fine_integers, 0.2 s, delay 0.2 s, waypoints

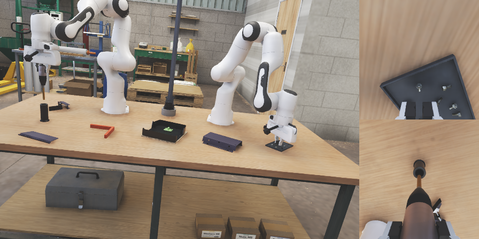R 372 -676 284, 0 0 -100, -22 -97 0, 37. L 433 624 35, 0 0 -100, -95 -33 0, 8. Camera 1781 46 527, -95 2 -30, -1 99 10
37174,-67597,28386,31206,-3547,27,3709,43265,62358,3507,-25555,18207,-46,752

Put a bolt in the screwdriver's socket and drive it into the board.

37195,-67614,28428,31203,-3539,36,2713,43161,62272,2162,-26201,17326,-56,876
